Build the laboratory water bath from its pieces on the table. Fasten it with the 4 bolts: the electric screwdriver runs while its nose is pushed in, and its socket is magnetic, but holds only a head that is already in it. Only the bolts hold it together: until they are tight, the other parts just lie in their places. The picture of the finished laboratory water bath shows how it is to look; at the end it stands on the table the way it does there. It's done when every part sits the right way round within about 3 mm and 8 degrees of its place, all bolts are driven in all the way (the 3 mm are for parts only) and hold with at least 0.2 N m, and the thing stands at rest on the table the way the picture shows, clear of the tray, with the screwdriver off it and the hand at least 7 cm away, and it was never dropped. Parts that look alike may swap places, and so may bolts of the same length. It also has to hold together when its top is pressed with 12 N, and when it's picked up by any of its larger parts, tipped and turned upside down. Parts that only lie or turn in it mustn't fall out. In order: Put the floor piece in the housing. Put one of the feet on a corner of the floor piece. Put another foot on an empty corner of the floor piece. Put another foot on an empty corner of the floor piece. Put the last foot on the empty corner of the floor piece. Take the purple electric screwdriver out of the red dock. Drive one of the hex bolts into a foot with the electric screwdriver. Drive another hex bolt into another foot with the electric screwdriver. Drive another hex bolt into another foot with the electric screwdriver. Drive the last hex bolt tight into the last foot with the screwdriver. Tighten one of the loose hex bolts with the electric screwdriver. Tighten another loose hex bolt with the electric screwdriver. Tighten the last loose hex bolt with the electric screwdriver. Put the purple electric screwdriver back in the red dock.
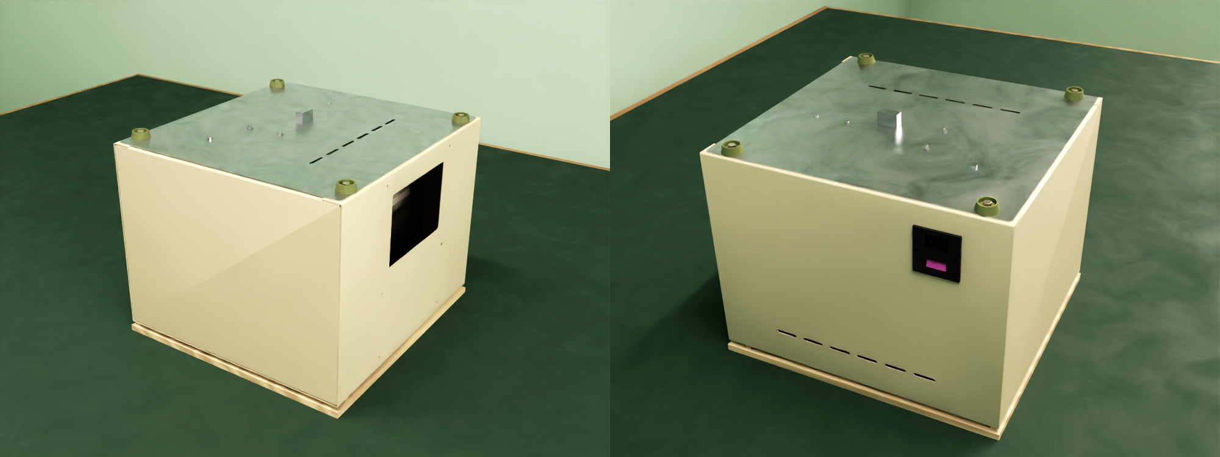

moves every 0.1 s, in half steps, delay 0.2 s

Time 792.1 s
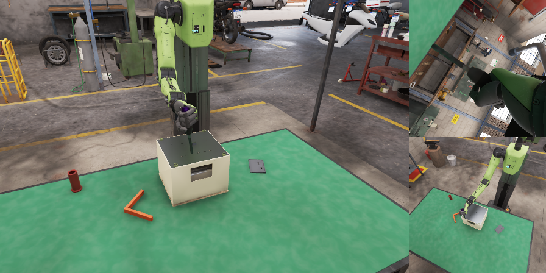C530 R485613465466501406594490466000t535564603i520538567m505537567r491534561e456610588

R568498509501494499500 B500500562
R559498512500494500500i501509490 B500500569
R549498513500496500500 B500500573
R538498513501496499500 B500500576
R527500513 B500500577
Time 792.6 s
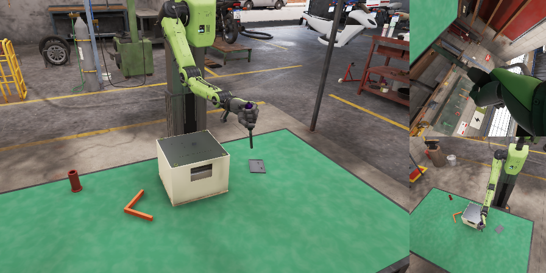C530 R543613474491500400599490491000t535564603i520538567m505537567r491534561e480608585

R515498510501498501500 B500500577
B500500574
R493496499 B500500569
R482498490501502499500 B500500563
R475498483 B500500556
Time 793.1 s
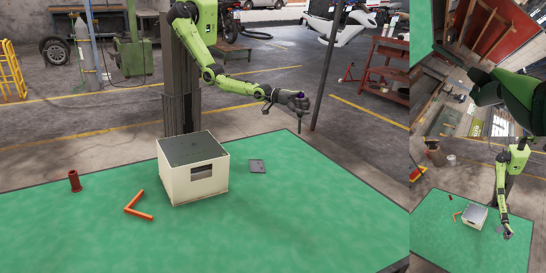C530 R601613503522501402597491522000t535564603i520538567m505537567r491534561e508606590

R468498476500504500500 B500500548
R461498469500504500500m500508494 B500500537
R454500461500506500500r499510492 B500500526
R448498453500506500500 B500500514
R445500450501506499500
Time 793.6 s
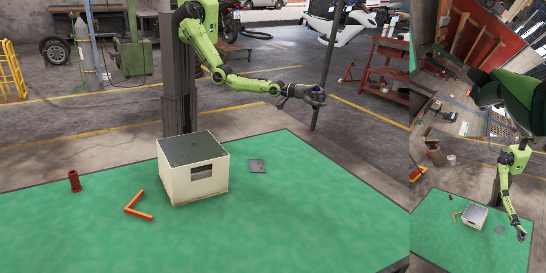C530 R622613521536501407593490536000t535564602i520538567m505536567r491534561e519608594

R449498454501506499500
R463498469501504501500
R482498484
R493496493
hold
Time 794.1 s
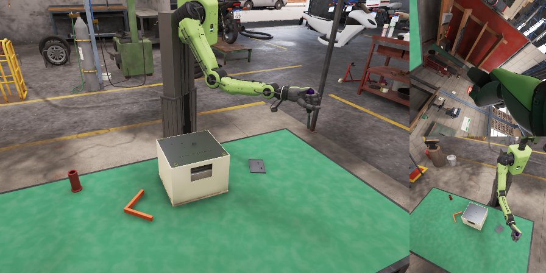C530 R611613512533501406594490533000t535564603i520538567m505536567r491534561e512611589

R499500499500500500500
hold
hold
hold
hold
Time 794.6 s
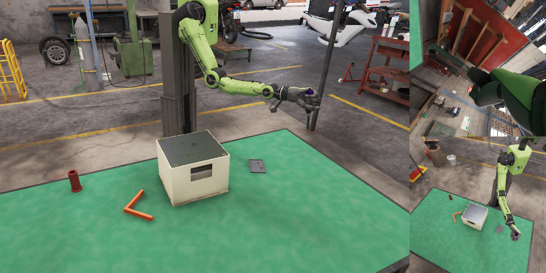C530 R611614511532501405594490532000t535564603i520538567m505536567r491534561e512611589

hold
Rm500509495
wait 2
R496506504
R486532514500500503500
R474558522500498506500
R466576531500498508500
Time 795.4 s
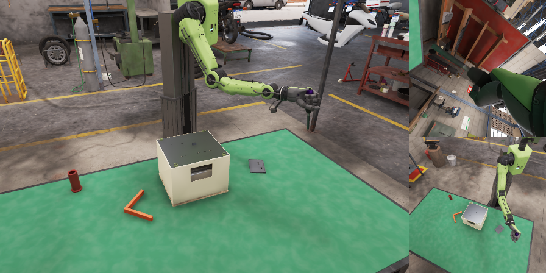C530 R610615512533501405594491532000t535564603i520538567m506537567r491534561e510612590

R462582535500498508500
R459586538501498510500r498510493
R457584536501498510500
R456584538501498510500
R454584539503498511500
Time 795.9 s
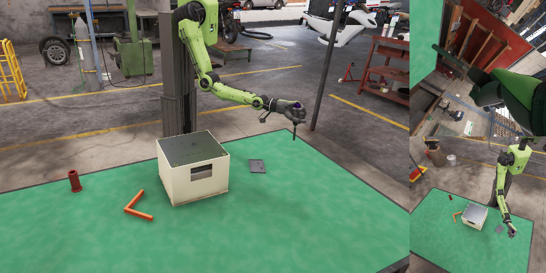C530 R601637520534503406594498534000t535564603i520538567m506537567r490534561e500620597

R456580541503498511500
R456580541503498511500m500508494
R454580539506498511500r500509492
R454578536506500511500
R459568532504500513500
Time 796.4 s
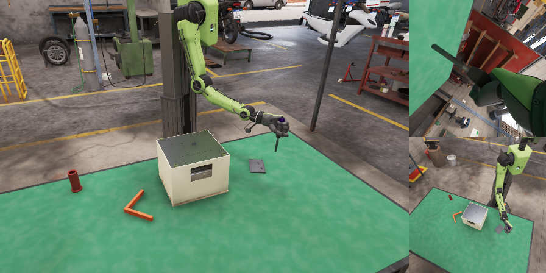C530 R588660531535508407593507536000t535564602i520538567m506537567r490534561e491624604

R464556529504500510500
R473540524504500507500
R481528518503500506500i501508489
R494512508
R500502503501500501500
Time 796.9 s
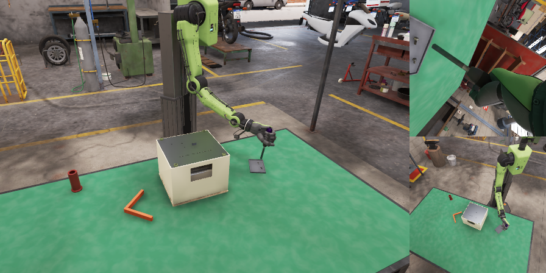C530 R579675538535514407592514537000t535564602i520538567m506536567r491534561e487626608

R500498500
hold
hold
hold
hold
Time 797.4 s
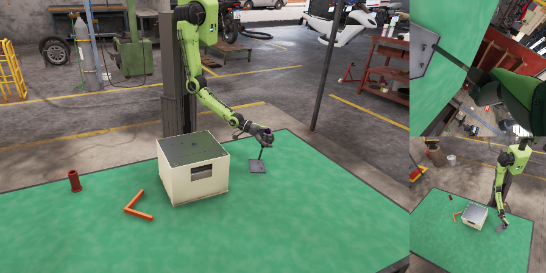C530 R578677539535515407592515537000t535564603i520538567m506536567r491534561e487626608

hold
hold
Ri501509490
hold
hold
Rm499509495
hold
hold
hold
hold
hold
hold
Rm500509495
hold
hold
hold
hold
Rr499510493
Rm500508494
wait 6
Rm501508495
hold
Ri500509489r499510492
hold
R496500499
R483506489m500508494
R478512483501502501500
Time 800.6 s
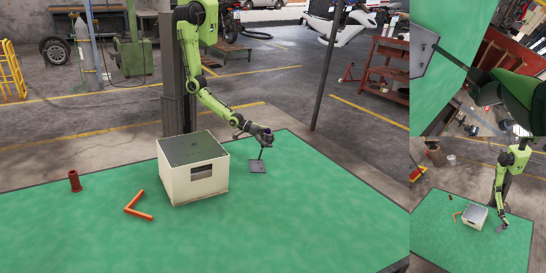C530 R578677539535515407592515537000t535564602i520538567m506537567r491534561e487626608

R485514490m499508495
R494512497
R501510501
R503508503
R504504501i501509490
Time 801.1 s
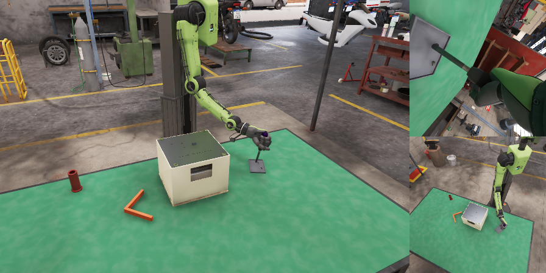C530 R574680537534515407592515536000t535564602i520538567m505537567r491534561e486626606

R504502501
R507500504
R508500506
R508498506
R510498504
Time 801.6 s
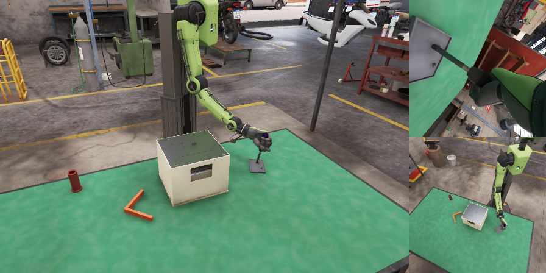C530 R576681537534515407592515536000t535564602i520538567m505537567r491534561e489625606

R511498503
R511498503
R510498501i502509489
R507500501
R504500501m500508494
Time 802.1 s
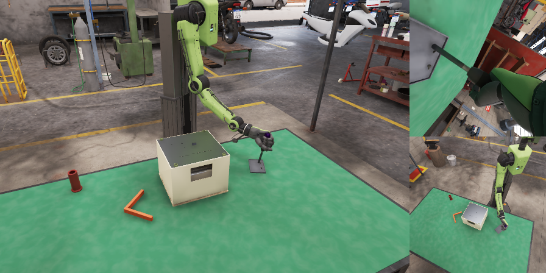C530 R579681538534515407592515536000t535564602i520538567m505537567r491534561e491625606

R501496501
R499492501500500500500
R497488503
R499486504i501509490
R504484504
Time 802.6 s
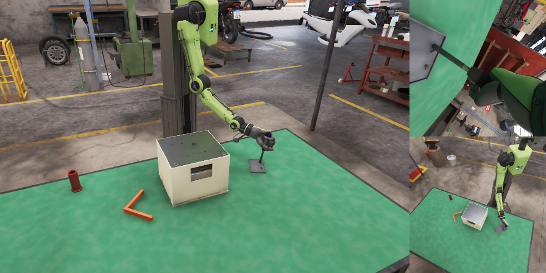C530 R579680537534515407592515536000t535564602i520538567m505536567r491534561e490625606

R513484504
R515488507
R510494504500500500500i500509490
hold
Rm500509495
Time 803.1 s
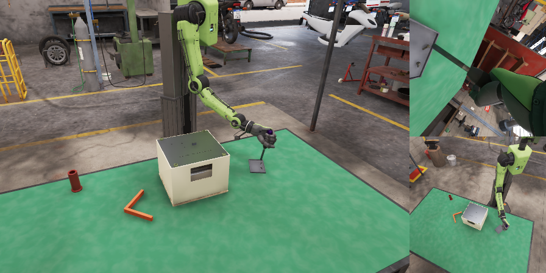C530 R581677539535515407592515537000t535564602i520538567m505536567r491534561e490625607

hold
R501498501
R501498501501500501500
hold
hold
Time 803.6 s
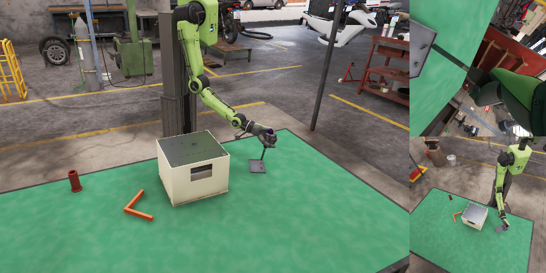C530 R581677538535515407592515537000t535564602i520538567m505537567r491534561e490625607

hold
hold
Ri501509489
hold
hold
hold
hold
Rm500508494
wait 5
Ri502509490
Rr500510492
hold
hold
hold
Ri501509490
hold
Rr499510492
Ri500509489m500509495
hold
hold
hold
hold
Rr498510492
hold
hold
hold
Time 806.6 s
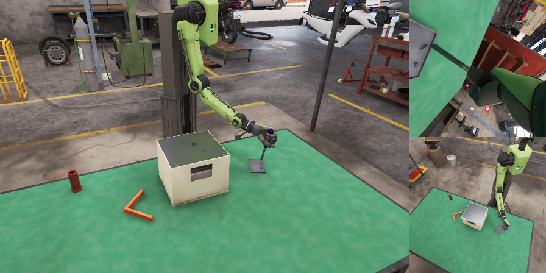C530 R581677538535515407592516537000t535564602i520538567m506537567r490534561e490625607

hold
Rr499510493
hold
Rm499508495
hold
Rr500510492
hold
hold
Rm500508494
Ri501509490
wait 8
Rm501509495
hold
Rr499509492
hold
hold
Rm499508494
hold
hold
Ri502508489
hold
hold
hold
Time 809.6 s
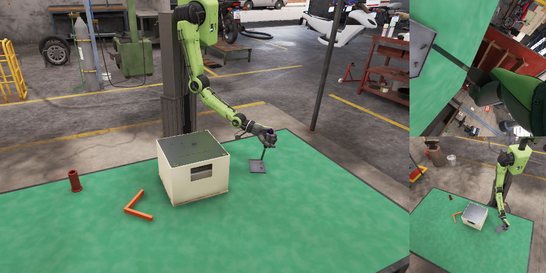C530 R581677538535515407592516537000t535564602i520538567m505536567r491534561e490625607

Ri501509490
hold
hold
Ri500509490r498510493
hold
hold
hold
hold
Rm500509495r500510492
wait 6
Ri501508489
hold
hold
hold
Rm501508494
hold
hold
hold
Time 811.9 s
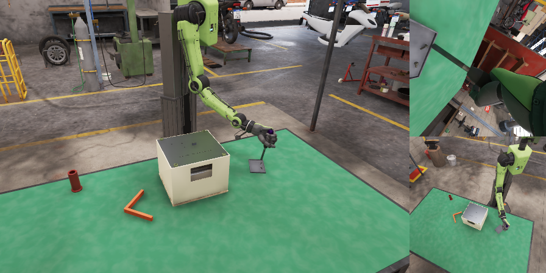C530 R581677538535515407592516537000t535564602i520538567m506537567r491534561e490625607

hold
Rm499508494
hold
hold
hold
Rm500509495
hold
Ri501509490
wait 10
Rm500508494
hold
hold
hold
hold
hold
hold
Rr498510492
hold
hold
hold
Rr499510492
hold
hold
hold
R500504494r500510492
R499510487
R500510489503502500500m500509495
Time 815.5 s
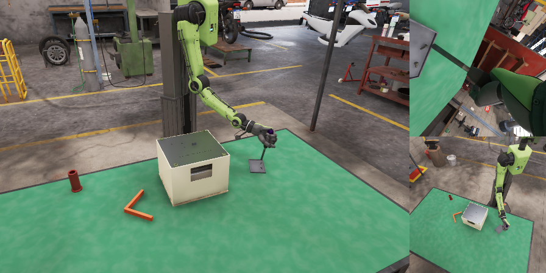C530 R581677538535515407592516537000t535564602i520538567m506536567r490534561e491625607

R500510497
R500508500
R501508501
R501504501
R500504500
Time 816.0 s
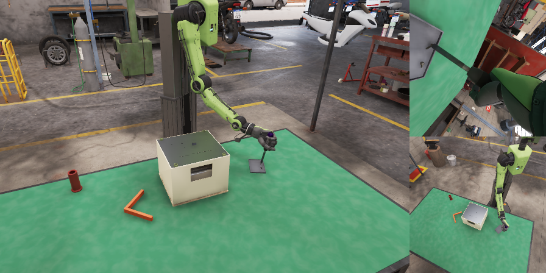C530 R581680536534515407592515536000t535564602i520538567m506537567r491534561e494624605

R493502493
R486500486500502500500
R480500477
R478500474500502500500
R478500474500502500500m499508494r499510493
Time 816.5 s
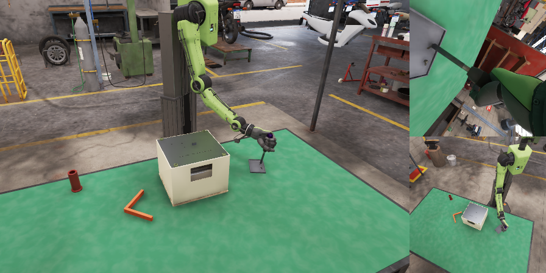C530 R579680533533516407592515535000t535564602i520538567m506537567r491534561e493624603

R476500476500502500500
R475500474500502500500
R476500473499502501500
R478500474500502500500
R479500476500502500500
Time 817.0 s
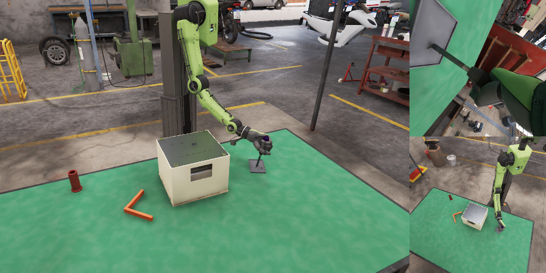C530 R573680527531516406593515533000t535564602i520538567m505537567r491534561e490623600

R482500481
R486500486
R490500487500500500500r499509492
R492500489m500508495
R493500490500500500500
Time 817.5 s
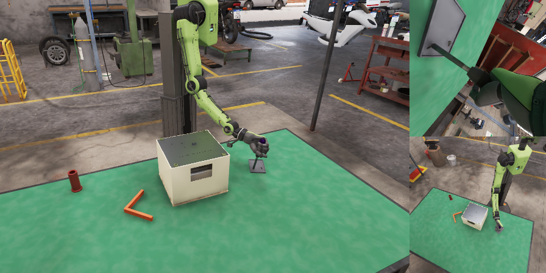C530 R568680522529516406594515531000t535564602i520538567m505537567r491534561e487623597

R493500490
R494500491
R493500493499500499500
R493498499m501508494
R493500504
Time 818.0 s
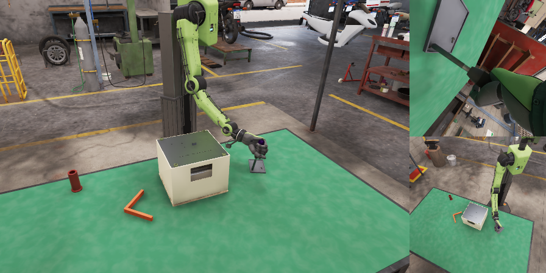C530 R566680519528516405594515530000t535564602i520538567m505537567r491534561e486622595

R494500506
R494500506
R494500506i501508489
hold
R496502504m499508495
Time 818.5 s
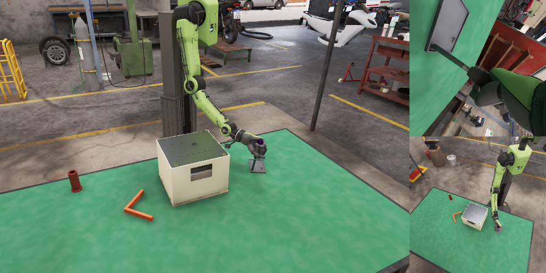C530 R565680520528516405594514531000t535564602i520538567m506536567r491533561e485623596

R496502501
R497500503r499510493
R499498504
R500494506
R499490507i500508489
